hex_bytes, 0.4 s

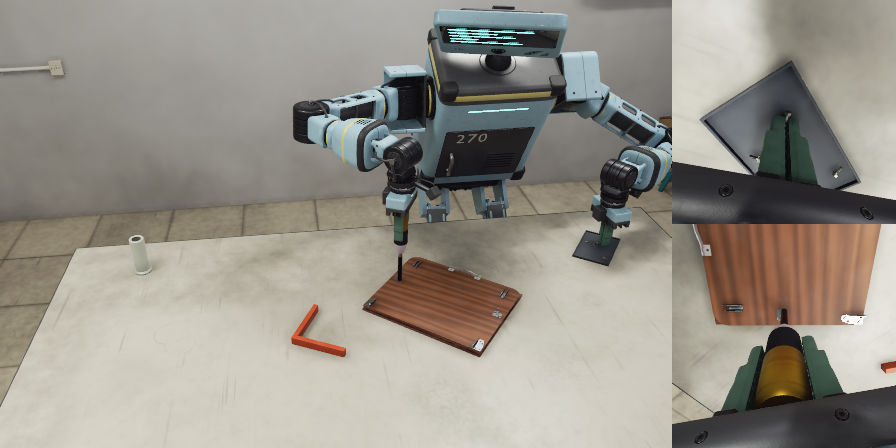R 137 828 1315, 1 100 0, -37 0 -93, 35. L 726 980 1481, 1 100 0, 22 0 -98, 2. Base. Camera 995, -2 52 85, 100 3 0

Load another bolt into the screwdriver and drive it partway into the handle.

8088017E38028007F4C65800800800800800800FFF800800800
